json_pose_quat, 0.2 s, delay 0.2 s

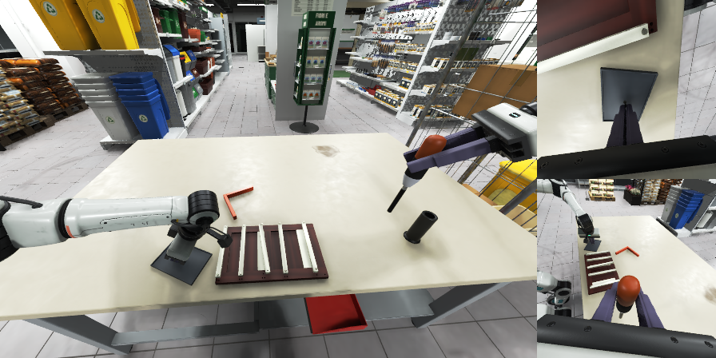R 481 -357 310, 34 69 -64, 90 -44 0, 35. L 452 246 23, 8 51 -86, -98 17 1, 2. Base. Head -4 38. Camera 156 -6 529, 79 -5 -61, -7 -100 0
{"right": {"position": [0.481, -0.357, 0.310], "rotation": [0.222, -0.768, -0.481, -0.359], "gripper": 0.035}, "left": {"position": [0.452, 0.246, 0.023], "rotation": [0.202, -0.619, 0.739, 0.173], "gripper": 0.002}, "base": [0.000, 0.000, 0.000], "head": [-0.068, 0.662]}

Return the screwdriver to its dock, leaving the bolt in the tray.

{"right": {"position": [0.486, -0.453, 0.317], "rotation": [0.208, -0.787, -0.452, -0.364], "gripper": 0.000}, "left": {"position": [0.452, 0.246, 0.020], "rotation": [0.201, -0.619, 0.739, 0.173], "gripper": 0.000}}
